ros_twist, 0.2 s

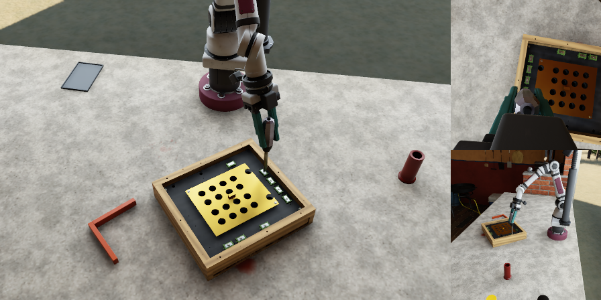R 362 165 180, 23 25 -94, 70 -72 -2, 29. Camera 1135 170 966, -67 -10 -73, -15 99 0

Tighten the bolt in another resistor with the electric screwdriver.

twist: {linear: {x: 0.007, y: -0.004, z: -0.009}, angular: {x: 0.00, y: 0.00, z: 0.00}}
gripper: {position: 0.000}
